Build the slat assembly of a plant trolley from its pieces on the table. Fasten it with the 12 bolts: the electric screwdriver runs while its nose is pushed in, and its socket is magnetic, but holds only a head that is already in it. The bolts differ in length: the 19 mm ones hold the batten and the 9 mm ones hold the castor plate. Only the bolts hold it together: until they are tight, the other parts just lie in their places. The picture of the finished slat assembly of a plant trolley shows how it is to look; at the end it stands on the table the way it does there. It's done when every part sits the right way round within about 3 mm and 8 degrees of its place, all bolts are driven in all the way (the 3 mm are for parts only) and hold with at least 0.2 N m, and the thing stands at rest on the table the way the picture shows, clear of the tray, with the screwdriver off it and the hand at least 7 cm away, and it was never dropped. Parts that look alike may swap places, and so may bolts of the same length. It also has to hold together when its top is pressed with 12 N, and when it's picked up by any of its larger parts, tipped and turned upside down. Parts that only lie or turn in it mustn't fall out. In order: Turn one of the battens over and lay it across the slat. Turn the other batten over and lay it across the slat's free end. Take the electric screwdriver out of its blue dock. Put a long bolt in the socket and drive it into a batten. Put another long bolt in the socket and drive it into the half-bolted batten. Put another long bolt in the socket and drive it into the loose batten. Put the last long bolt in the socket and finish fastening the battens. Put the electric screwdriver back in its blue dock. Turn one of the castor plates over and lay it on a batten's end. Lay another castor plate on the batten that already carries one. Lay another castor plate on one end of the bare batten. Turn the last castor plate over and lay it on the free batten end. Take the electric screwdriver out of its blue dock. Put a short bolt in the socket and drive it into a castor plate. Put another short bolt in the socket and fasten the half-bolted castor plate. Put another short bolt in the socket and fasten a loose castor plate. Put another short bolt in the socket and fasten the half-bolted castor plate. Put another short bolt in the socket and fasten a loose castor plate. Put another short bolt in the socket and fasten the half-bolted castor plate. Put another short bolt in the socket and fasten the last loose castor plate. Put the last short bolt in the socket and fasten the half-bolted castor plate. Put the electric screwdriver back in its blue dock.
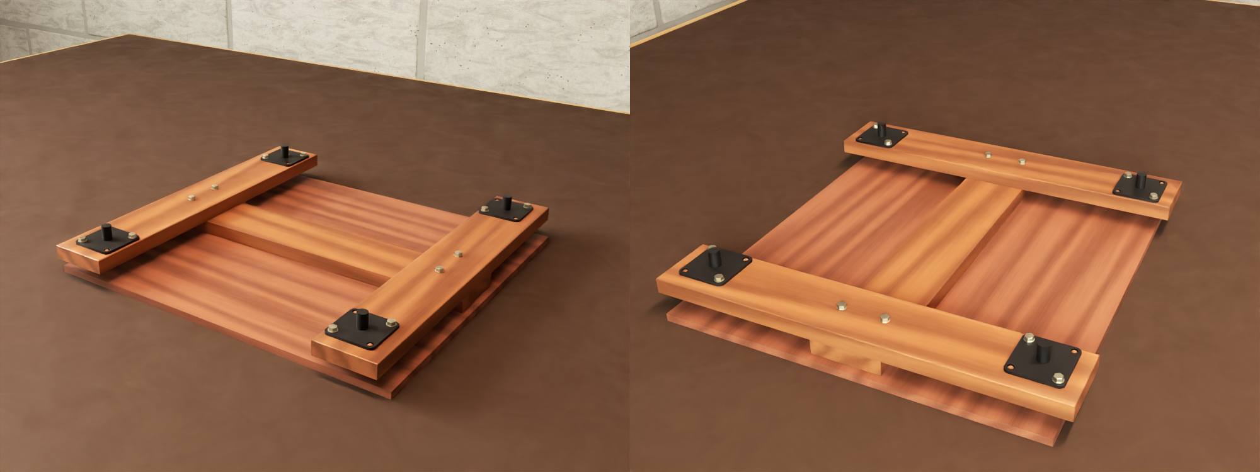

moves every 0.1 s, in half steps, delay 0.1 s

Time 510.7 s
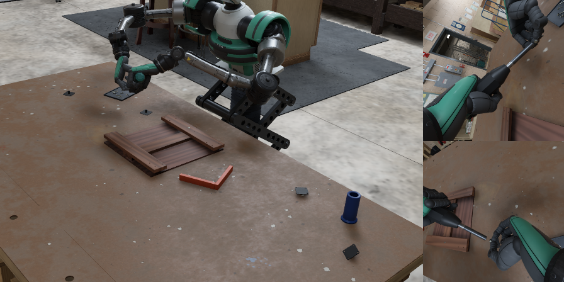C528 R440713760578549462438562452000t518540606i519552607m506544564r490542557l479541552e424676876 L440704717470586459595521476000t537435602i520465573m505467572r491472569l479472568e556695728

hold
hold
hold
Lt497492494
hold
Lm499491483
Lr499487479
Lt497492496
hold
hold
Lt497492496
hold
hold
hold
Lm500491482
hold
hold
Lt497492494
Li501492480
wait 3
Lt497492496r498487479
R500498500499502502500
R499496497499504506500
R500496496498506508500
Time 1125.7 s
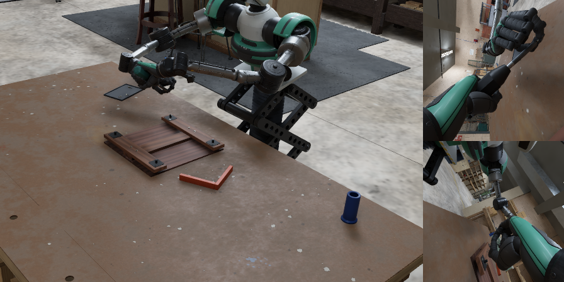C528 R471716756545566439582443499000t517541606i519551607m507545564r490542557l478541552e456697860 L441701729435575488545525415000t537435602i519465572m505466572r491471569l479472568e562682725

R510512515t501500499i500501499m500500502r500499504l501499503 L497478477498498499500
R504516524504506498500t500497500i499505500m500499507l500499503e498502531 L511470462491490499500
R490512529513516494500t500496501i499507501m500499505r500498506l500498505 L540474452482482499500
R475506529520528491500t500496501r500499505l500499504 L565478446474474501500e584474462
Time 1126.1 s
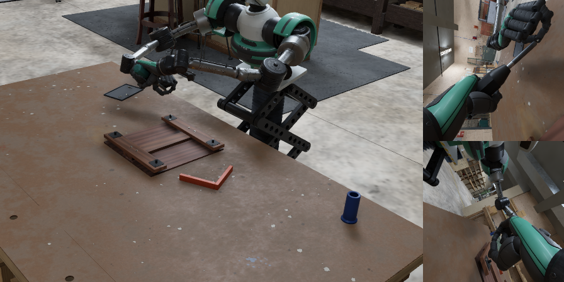C528 R471719759544567440581442495000t517540606i519554607m507544569r490541561l479540555e456697863 L442698723436574481549521416000t537435602i519465572m505466572r491471569l479472568e563680724

R464506532525538489500m500500502r500499504l500499504 L577482441471472501500
R456506534527542486500r500500502 L581482439471470501500
R452506537527542486500m500500502 L582484442471470501500
R454506538529542487500m500500502 L582486444472470500500e586476489
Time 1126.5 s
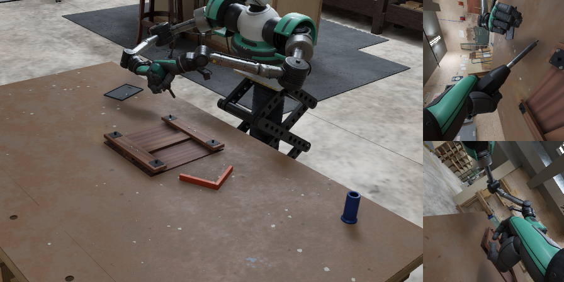C528 R462720766534574442570439463000t517537607i518558608m507544571r490540566l478539559e455696876 L459694709441566453566506425000t537435602i519465572m505466572r491471569l479472568e581675717

R456508539529542487500m500500502 L579484442472470500500
R454506538528544489500 L577482441471470501500t498493496
R452506537528544489500e500462551 L581488443472470500500
R452502534528542489500 L582486442471470501500
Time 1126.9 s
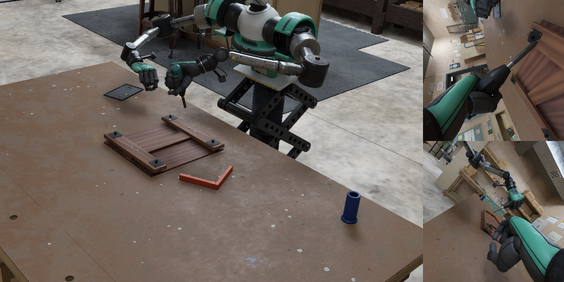C528 R452723774524583450548445432000t517536607i518558608m507543573r490540566l478539560e455690889 L476691696453552429580492441000t537435602i519465572m505466572r491471569l479472568e598672716

R455504536527542486500 L579484438471470501500i502492479m501490482
R457508537527542486500 L576482436471468501500
R456508539529542487500 L577484434472468500500
R452508537529542487500 L577488434471470501500m500490482
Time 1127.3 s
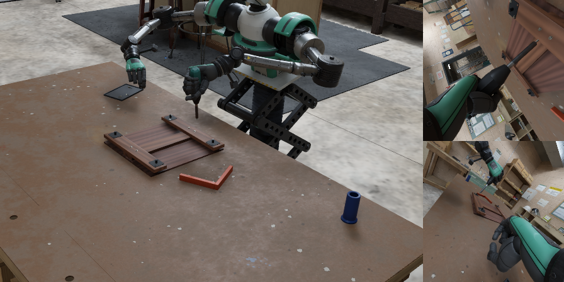C528 R442724782519590461519458411000t517536607i518558608m507543574r490540566l478539560e455683898 L493687683470534411591484462000t537435602i520465572m506466572r491471569l479472568e611672718

R452508537529544487500 L575490433471470501500
R451508536528544489500 L568492441474470501500
R450506533528544489500 L558496451478474501500
R453506532529542487500 L539508465486482501500
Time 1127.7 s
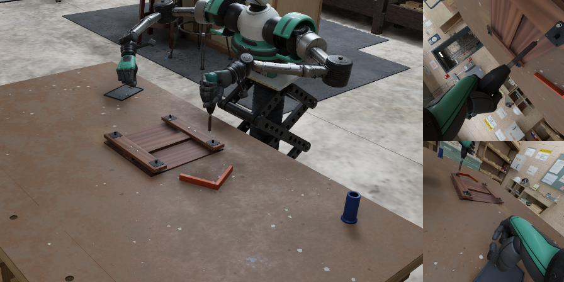C528 R432727790517595475486477404000t517536607i518558608m507543574r490540566l478539560e456677902 L509685669489515402597479486000t537435602i520465572m506466572r491471569l479472568e620672720

R454506533529542487500e496478495 L519524481493492500500
R460510532525536489500 L505526496
R471516525519528492500 Ll498487480
R484528516512516496500 Lt497492495
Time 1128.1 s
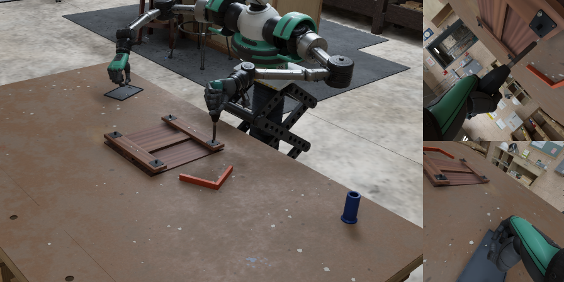C528 R423729797520597488459497409000t517536607i518558608m507543574r490540566l478539560e455673902 L513689665494509401598479492000t537435602i520465572m506466572r491471569l479472568e622673721

R493532508 Lm499490482
R499526502
R502512501
hold
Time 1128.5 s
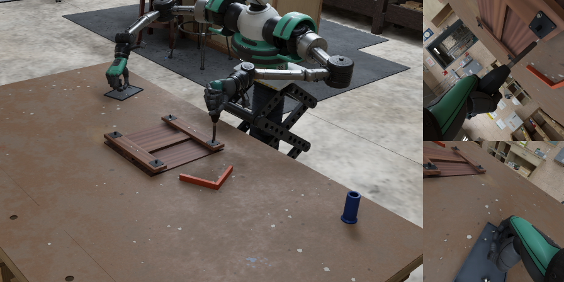C528 R421734798521597491454501411000t517536607i518558608m507543574r490540566l478539560e455674901 L513689665494509401597479492000t537435602i520465572m505466572r491471569l479472568e622673721

hold
R500498500
Lm500490482
hold
hold
